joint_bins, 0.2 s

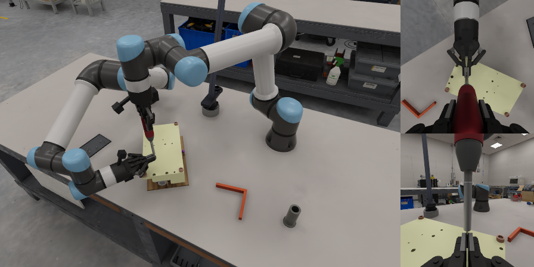R joints 12 58 51 22 48 1, 542 -12 150, -87 50 -4, 50 87 1, 2. L joints 30 16 73 89 89 -1, 523 -1 336, 0 -1 -100, -50 -86 1, 34. Camera 1020 484 911, -63 -35 -69, -46 89 -2

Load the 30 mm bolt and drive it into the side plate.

128 128 128 128 128 128 0 128 128 127 126 129 121 71
